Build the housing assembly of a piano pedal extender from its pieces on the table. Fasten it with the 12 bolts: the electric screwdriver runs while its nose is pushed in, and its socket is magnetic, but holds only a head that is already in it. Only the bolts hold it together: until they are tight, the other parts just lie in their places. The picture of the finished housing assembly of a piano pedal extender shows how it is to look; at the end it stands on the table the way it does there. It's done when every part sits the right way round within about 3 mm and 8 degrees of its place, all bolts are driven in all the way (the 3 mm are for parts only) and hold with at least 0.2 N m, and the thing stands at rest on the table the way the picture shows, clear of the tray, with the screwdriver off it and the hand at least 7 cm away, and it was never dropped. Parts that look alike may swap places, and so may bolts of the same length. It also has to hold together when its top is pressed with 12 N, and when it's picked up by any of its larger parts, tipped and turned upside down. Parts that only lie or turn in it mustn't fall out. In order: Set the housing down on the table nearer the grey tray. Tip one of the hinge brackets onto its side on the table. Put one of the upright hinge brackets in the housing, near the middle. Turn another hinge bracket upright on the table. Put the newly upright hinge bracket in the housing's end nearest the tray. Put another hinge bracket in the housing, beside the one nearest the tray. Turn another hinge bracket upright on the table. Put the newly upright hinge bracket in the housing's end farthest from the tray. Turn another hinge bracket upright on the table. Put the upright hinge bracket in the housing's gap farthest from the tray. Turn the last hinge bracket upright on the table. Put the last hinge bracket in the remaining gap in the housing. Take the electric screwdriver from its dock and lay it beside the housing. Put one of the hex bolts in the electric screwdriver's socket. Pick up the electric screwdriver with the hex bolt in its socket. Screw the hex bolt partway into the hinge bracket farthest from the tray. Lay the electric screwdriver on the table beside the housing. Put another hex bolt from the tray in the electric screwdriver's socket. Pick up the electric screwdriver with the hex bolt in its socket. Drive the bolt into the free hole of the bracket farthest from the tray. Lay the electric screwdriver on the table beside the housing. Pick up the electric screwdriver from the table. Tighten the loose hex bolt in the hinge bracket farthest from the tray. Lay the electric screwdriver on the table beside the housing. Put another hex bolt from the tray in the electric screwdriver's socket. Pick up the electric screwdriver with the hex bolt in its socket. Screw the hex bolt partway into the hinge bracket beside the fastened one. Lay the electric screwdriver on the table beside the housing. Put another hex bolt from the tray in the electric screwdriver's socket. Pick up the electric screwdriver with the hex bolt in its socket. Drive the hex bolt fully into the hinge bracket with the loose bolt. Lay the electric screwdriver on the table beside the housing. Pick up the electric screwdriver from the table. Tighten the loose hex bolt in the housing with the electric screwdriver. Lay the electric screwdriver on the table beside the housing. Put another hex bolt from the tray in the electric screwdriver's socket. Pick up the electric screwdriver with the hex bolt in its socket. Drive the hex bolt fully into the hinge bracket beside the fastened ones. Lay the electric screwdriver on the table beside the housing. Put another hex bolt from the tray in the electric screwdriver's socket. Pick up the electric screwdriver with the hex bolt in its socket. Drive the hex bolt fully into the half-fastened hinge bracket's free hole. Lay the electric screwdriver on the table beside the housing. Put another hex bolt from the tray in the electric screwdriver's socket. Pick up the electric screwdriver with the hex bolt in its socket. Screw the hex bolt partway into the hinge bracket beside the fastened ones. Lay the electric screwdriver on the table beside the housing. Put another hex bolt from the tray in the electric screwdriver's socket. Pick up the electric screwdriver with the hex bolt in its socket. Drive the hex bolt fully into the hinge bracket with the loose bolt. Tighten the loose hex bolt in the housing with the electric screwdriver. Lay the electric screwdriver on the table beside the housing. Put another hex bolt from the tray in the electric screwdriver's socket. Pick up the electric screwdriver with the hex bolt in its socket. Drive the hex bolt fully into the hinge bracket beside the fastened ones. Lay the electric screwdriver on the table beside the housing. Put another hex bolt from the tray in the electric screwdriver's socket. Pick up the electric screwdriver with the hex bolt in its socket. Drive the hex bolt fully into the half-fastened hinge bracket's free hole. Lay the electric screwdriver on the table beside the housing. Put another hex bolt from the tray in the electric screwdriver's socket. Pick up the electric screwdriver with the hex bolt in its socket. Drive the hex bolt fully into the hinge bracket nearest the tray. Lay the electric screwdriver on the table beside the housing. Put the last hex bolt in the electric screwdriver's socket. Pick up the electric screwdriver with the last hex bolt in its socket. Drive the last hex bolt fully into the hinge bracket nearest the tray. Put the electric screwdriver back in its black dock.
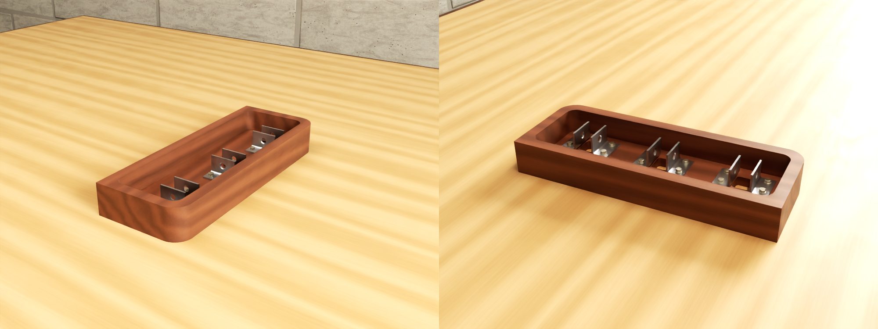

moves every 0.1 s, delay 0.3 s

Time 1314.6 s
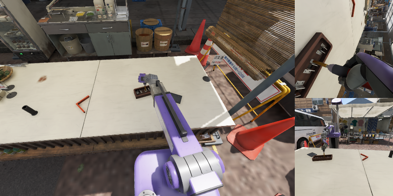C554 R493684433527566570404517521010t515537621i521565623m504558621r488558620l473560608e512639370 E495554

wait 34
R501499499
R501498499
R501497500
hold
hold
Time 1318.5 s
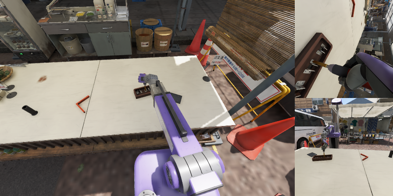C554 R493684433527566570404517521010t515537621i521565623m504558621r488558620l473560608e512639370 E495554

R501497499
hold
hold
hold
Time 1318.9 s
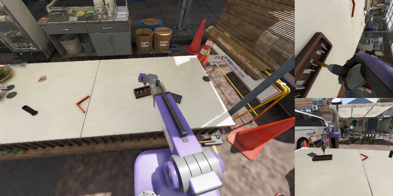C554 R493684433527566570404517521010t515537621i521565623m504558621r488558620l473560608e512639370 E495554

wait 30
R500499498
hold
hold
R501499499
hold
R501500499
hold
hold
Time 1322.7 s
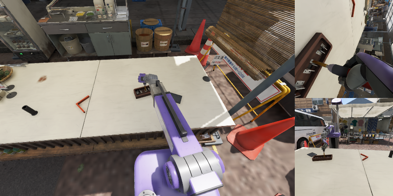C554 R493684433527566570404517521010t515537621i521565623m504558621r488558620l473560608e512639370 E495554

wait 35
R501499499
hold
R501499499
R501499499
